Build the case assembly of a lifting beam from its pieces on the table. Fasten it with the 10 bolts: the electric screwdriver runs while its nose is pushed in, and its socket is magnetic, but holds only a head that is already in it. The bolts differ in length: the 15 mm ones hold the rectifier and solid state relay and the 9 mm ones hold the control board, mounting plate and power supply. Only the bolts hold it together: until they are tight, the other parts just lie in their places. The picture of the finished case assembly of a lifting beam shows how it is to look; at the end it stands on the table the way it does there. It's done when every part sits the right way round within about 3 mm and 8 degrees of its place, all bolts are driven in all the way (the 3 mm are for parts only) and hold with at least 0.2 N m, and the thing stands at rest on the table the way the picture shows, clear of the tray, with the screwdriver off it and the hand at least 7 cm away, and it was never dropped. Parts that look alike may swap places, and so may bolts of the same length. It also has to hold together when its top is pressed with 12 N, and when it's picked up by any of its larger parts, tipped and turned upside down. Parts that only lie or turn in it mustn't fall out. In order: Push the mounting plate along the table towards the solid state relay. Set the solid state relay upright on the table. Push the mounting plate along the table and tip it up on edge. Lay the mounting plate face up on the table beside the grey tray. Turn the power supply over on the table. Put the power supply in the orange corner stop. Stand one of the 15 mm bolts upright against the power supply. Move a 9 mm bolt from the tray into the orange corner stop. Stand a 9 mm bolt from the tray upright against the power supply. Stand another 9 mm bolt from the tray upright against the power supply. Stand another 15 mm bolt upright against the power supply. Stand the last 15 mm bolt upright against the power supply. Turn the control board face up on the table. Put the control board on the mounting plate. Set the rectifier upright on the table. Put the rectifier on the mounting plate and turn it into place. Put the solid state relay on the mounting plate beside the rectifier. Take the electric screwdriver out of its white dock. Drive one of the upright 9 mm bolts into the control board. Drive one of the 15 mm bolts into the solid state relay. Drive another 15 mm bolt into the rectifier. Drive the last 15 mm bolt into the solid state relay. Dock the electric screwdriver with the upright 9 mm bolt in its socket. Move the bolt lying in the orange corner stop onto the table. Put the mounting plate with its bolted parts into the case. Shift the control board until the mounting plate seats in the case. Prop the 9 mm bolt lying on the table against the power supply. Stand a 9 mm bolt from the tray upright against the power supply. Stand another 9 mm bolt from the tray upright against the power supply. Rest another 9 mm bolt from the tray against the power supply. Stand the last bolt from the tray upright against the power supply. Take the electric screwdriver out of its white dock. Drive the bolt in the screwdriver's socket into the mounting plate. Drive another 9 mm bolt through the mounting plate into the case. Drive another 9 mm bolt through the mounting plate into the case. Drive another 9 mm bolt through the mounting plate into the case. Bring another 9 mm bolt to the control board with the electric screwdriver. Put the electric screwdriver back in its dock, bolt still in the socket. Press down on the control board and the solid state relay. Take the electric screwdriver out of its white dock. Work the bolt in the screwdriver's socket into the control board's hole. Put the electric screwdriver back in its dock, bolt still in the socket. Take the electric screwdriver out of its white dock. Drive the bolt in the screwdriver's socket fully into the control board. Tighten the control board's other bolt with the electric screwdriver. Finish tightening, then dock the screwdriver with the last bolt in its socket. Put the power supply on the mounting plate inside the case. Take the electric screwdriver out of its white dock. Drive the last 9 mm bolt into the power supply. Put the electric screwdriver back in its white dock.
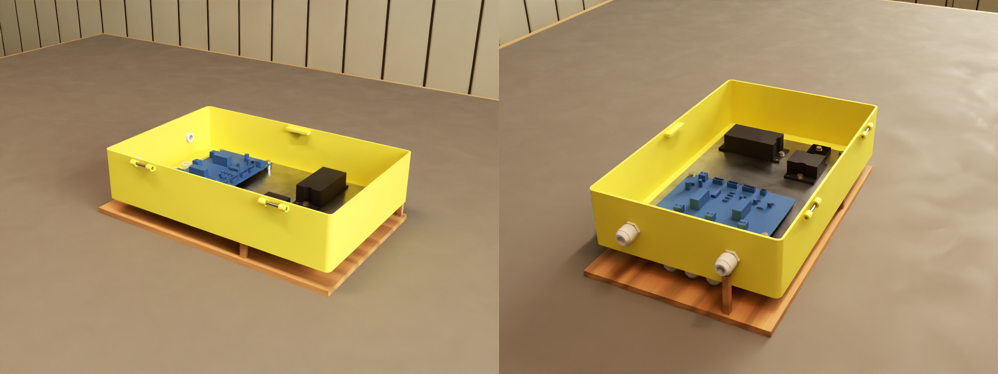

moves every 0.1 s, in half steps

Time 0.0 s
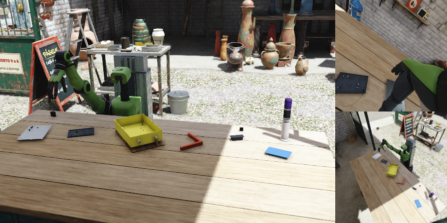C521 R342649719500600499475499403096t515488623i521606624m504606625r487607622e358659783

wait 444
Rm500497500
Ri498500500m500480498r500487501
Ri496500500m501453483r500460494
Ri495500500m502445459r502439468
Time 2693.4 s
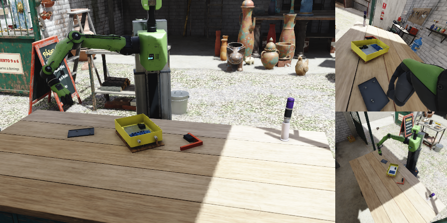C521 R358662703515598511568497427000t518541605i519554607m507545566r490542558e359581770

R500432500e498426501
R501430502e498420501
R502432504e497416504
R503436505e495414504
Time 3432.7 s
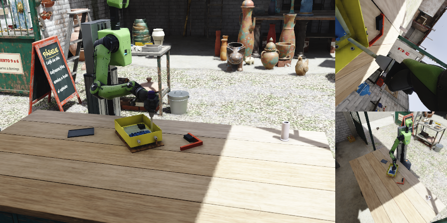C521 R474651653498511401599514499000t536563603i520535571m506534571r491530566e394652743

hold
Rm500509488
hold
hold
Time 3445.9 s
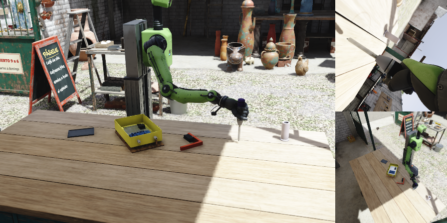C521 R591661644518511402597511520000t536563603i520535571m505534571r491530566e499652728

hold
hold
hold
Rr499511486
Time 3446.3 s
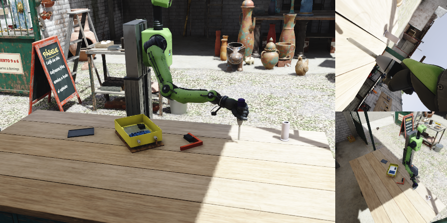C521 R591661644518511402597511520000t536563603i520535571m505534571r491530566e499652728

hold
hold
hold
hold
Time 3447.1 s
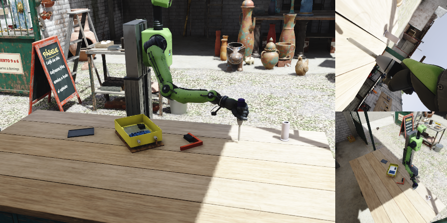C521 R591661644518511402597511520000t536563603i520535571m505534570r491530566e499652728

hold
hold
hold
hold
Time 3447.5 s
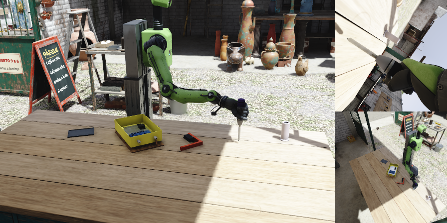C521 R591661644518511402597511520000t536563603i520535571m505534570r491530566e499652728

hold
hold
Rr499511487
hold
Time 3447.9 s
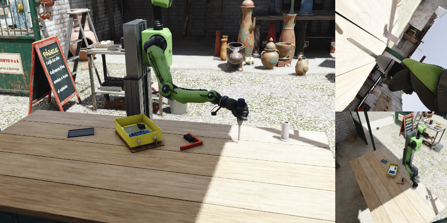C521 R591661644518511402597511520000t536563603i520535571m505534570r491530566e499652728

hold
hold
hold
hold
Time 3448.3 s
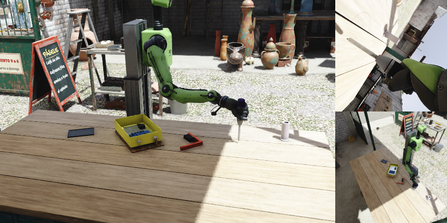C521 R591661644518511402597511520000t536563603i520535571m505534570r491530566e499652728

hold
hold
hold
hold
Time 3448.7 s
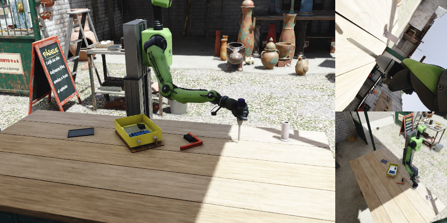C521 R591661644518511402597511520000t536563603i520535571m505534570r491530566e499652728

hold
hold
hold
hold
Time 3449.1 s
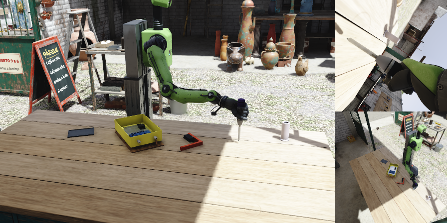C521 R591661644518511402597511520000t536563603i520535571m505534570r491530566e499652728

hold
Rr498511487
hold
hold
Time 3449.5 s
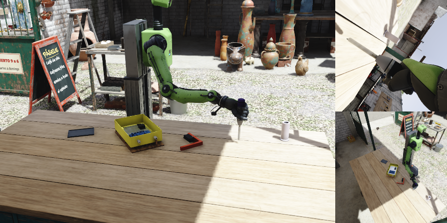C521 R591661644518511402597511520000t536563603i520535571m505534570r491530566e499652728

hold
Rr499511487
hold
hold
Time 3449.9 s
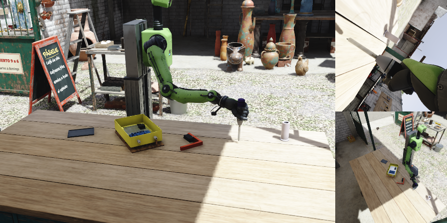C521 R591661644518511402597511520000t536563603i520535571m505534570r491530566e499652728

hold
hold
hold
hold
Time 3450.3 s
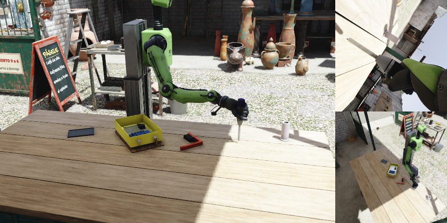C521 R591661644518511402597511520000t536563603i520535571m505534570r491530566e499652728

Rr500511487
hold
hold
hold
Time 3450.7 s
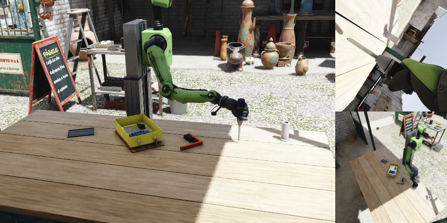C521 R591661644518511402597511520000t536563603i520535571m505534570r491530566e499652728

hold
hold
Rr499511487
hold
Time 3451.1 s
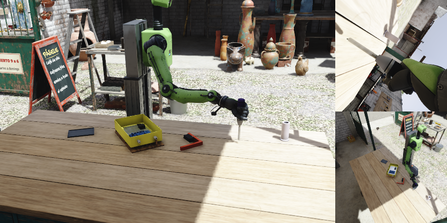C521 R591661644518511402597511520000t536563603i520535571m505534570r491530566e499652728

hold
hold
hold
hold
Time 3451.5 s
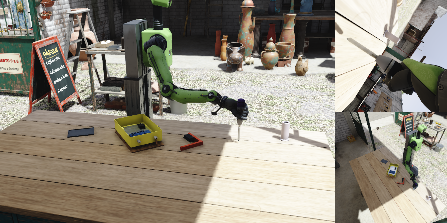C521 R591661644518511402597511520000t536563603i520535571m505534570r491530566e499652728

hold
hold
hold
hold
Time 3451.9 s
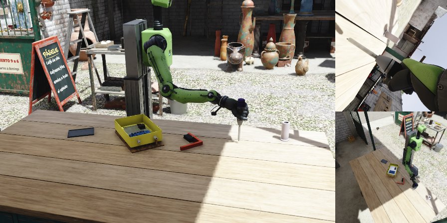C521 R591661644518511402597511520000t536563603i520535571m505534570r491530566e499652728

hold
hold
hold
hold
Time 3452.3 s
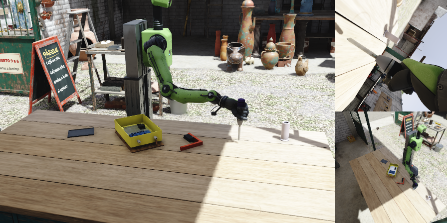C521 R591661644518511402597511520000t536563603i520535571m505534570r491530566e499652728

hold
hold
hold
hold
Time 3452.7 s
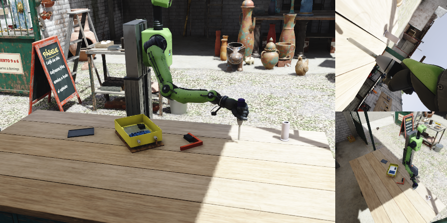C521 R591661644518511402597511520000t536563603i520535571m505534570r491530566e499652728

hold
hold
hold
Rr498511487
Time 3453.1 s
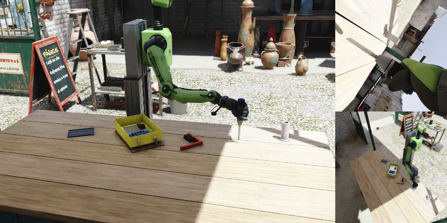C521 R591661644518511402597511520000t536563603i520535571m505534570r491530566e499652728

hold
hold
Rr499511487
hold
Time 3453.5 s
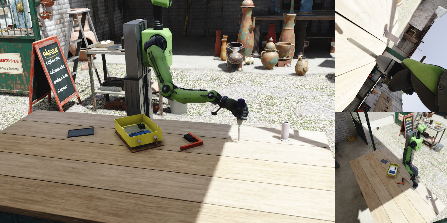C521 R591661644518511402597511520000t536563603i520535571m505534570r491530566e499652728

hold
hold
hold
hold
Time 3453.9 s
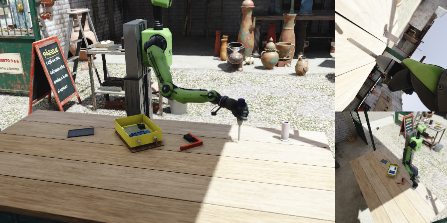C521 R591661644518511402597511520000t536563603i520535571m505534570r491530566e499652728

hold
hold
hold
Rr500511487
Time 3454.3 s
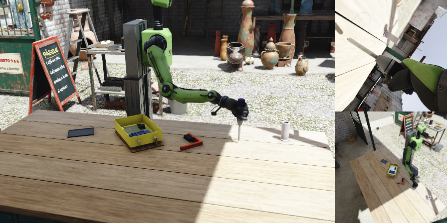C521 R591661644518511402597511520000t536563603i520535571m505534570r491530566e499652728

Ri501511485
hold
hold
Rr499511487
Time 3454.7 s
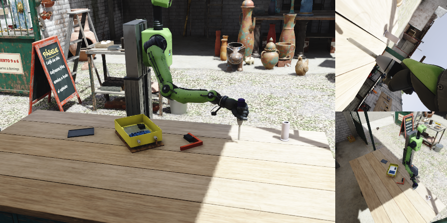C521 R591661644518511402597511520000t536563603i519535571m505534570r491530566e499652728

Ri502511485
hold
R500492504
R500480504e498482501
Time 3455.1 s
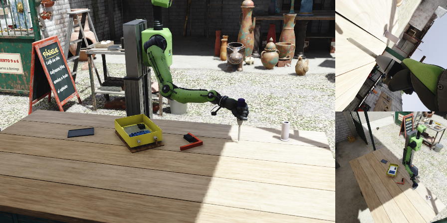C521 R591661644518511402597511519000t536563603i519535571m505534570r491530566e499652727

R500462504e498462501
R500448504e499446503
R498442505e499442503
R500442504e499442503
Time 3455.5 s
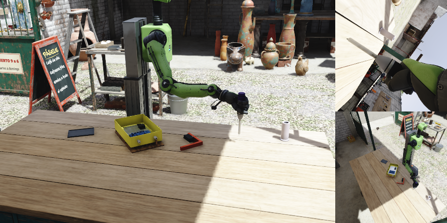C521 R591651644518511402597511519000t536563603i519535571m505534570r491530566e499643727

R500450504e499444503
R500462504e500454504
R500478504
hold
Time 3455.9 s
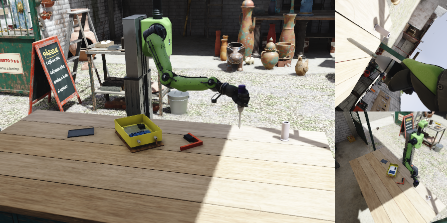C521 R591643644518511402597511519000t536563603i519535571m505534570r491530566e499634727

hold
hold
hold
hold
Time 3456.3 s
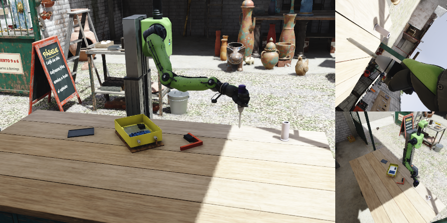C521 R591643644518511402597511519000t536563603i519535571m505534570r491530566e499634727

hold
B504500500
B513500500
B525500500
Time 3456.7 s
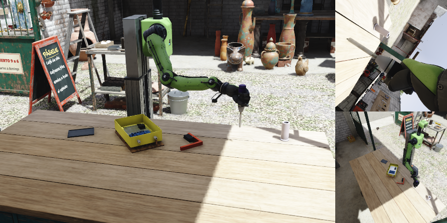C521 R593642643518511402597511519000t536563603i519535571m505534570r491530566e501634727

B537500500
R506504504 B548500500
Ri502511485 B557500500
B563500500
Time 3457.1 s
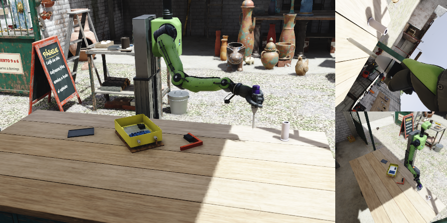C521 R611643639518511402597511519000t536563603i519535571m505534570r491530566e519634722

R502500504501500502500 B567500499
B569500499
R499500503 B568500499
R500500504 B565500500
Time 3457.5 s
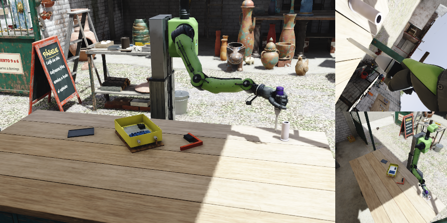C521 R638643631518511402597512519000t536563603i520535571m505534570r491530566e546634714

B560500500
B552500500
B542500500
Rm501509488 B531500500
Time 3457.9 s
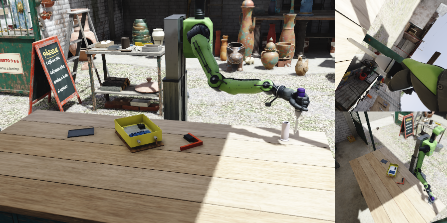C521 R660644625518511402597512519000t536563603i520535571m505534570r491530566e567634709

B519500500
B507500499
R487496502r498511487 B501500492
R472496491502502499500 B499500481
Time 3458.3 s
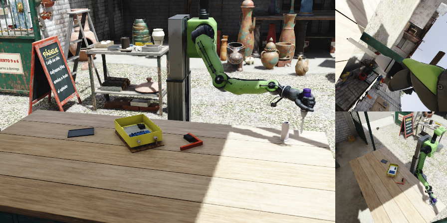C521 R662643623517511402598512518000t536563603i520535571m506534570r491530566e571634707

R450498475503504501500 B500500468
R435502466504506503500r499511487 B500500457
R426498464504508503500 B500500447
R426498471504508500500m500509488 B500500438
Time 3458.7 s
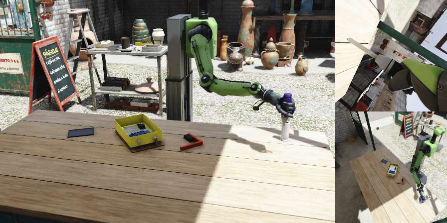C521 R627643604501511401599513502000t536563603i520535571m506534570r491530566e549632701

R430494478504508500500 B500500430
R438498485505506502500 B500500424
R448498489504506503500 B500500420
R461498496503504501500 B500500418
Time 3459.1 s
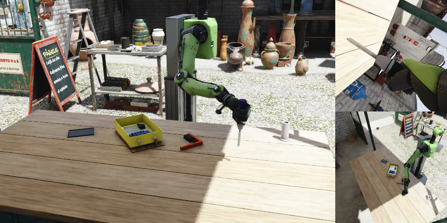C521 R567643589475513404596513476000t536563603i520535571m506534570r491530566e516628702

R474496501 B500500418
R487498506 B500500419
R501498506 B500500422
R515498504 B500500427
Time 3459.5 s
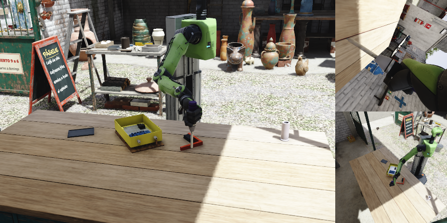C521 R510643590452513413588513454000t536563603i520535571m506534570r491530566e488627711

R529500502502498499500m500509488 B500500434
R546500498502496499500r500511487 B500500444
R557502495500494500500 B500500454
R568500490500492500500 B500500464
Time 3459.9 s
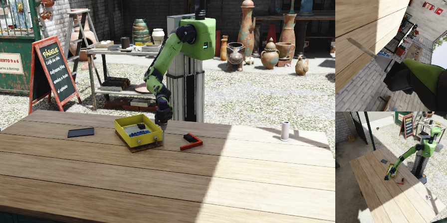C521 R481643597440512421580513442000t536563603i520535571m506534570r491530566e477629720

R574502489500492500500 B500500475
R582500486499490498500 B500500488
R585502484499490498500
R579502485500492500500
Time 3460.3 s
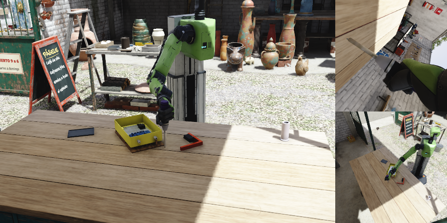C521 R486643596441511420581512442000t536563603i520535571m506534570r491530566e483633720

R557500491500494500500r499511487
R530500499
R513500505501498497500
hold
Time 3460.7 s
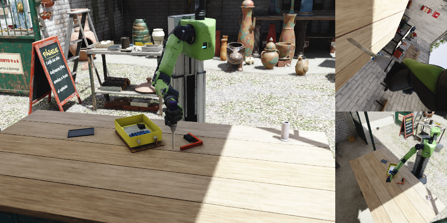C521 R494643594444511418583512445000t536563603i520535571m506534570r491530566e488634718

hold
hold
hold
hold
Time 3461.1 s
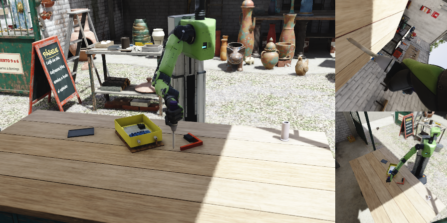C521 R494643594444511418583512445000t536563603i520535571m506534570r491530566e488634718

R501498502
R501496502m499509488
R501492502
R504492503
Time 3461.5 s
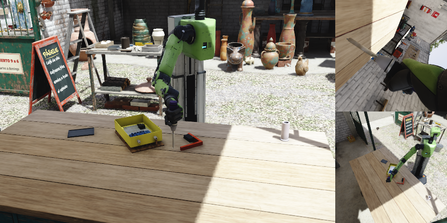C521 R494642594444511418582511445000t536563603i520535571m505534570r491530566e488634718

Rm500509488
Rr498511488
hold
hold
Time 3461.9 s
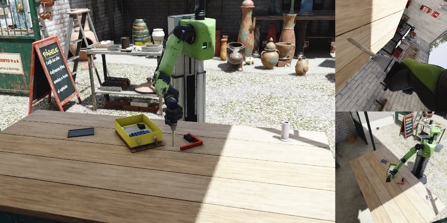C521 R494642594444511418582511445000t536563603i520535571m505534570r491530566e488634718

hold
Rr499511487
hold
hold
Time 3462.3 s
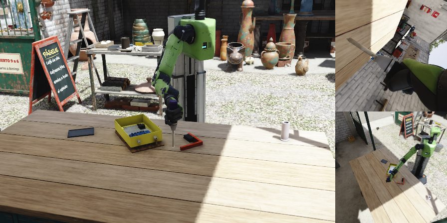C521 R494642594443511418582511445000t536563603i520535571m505534570r491530566e488634718

Rm501509488
R515498513502496499500
R531496528501492502500r500511487
R549496543502488504500
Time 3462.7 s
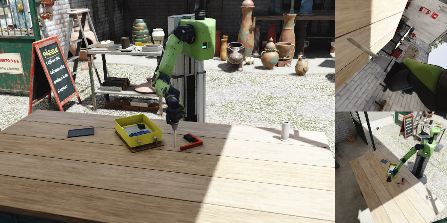C521 R496642596445510417584512446000t536563603i520535571m506534570r491530566e487635720

R561496553502486504500
R570498564501484502500m500509488
R572500572501482502500
R572504581503482501500r499511487
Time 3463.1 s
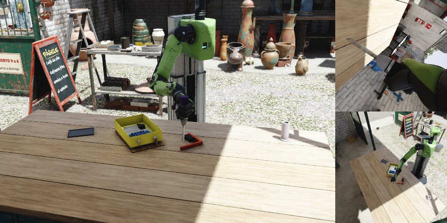C521 R510641608454508412588514455000t536563603i520535571m506534570r491530566e483641727

R567508586502482499500
R563510587502480499500
R560514589502480499500
R556518591503480496500
